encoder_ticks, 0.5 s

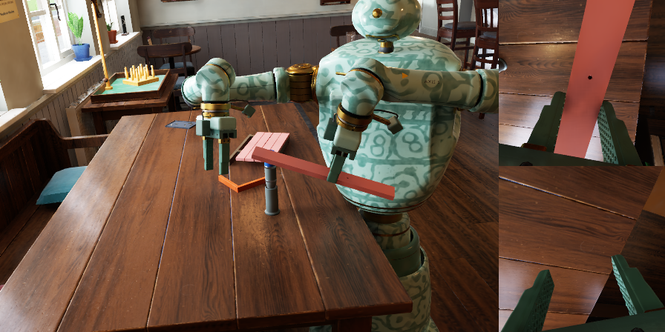R joints 98 61 -68 110 127 -120 117, 514 -309 270, 24 4 -97, 47 87 15, 60. L joints 114 15 -89 82 146 -99 20, 500 -26 292, -12 -31 -94, 97 18 -18, 34. Torso joints 260. Base. Camera 1346 214 683, -82 -43 -39, -44 90 -6
3157,2747,1277,3297,3496,680,3380,60,3349,2215,1041,2980,3706,923,2274,34,260,0,0,2048

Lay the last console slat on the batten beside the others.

3178,2743,1255,3276,3520,639,3394,62,3397,2111,1014,2883,3828,660,2112,24,260,0,0,2048
